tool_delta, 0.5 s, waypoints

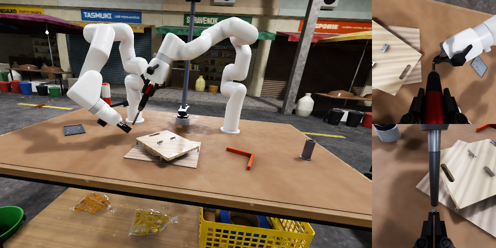R -278 310 806, 66 69 30, 42 0 -91, 2. L -174 125 853, -39 90 -18, -91 -36 18, 30. Camera 391, 2 32 95, 100 -7 0

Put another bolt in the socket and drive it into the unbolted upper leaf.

R500500500500500500498 L500501509500500500486
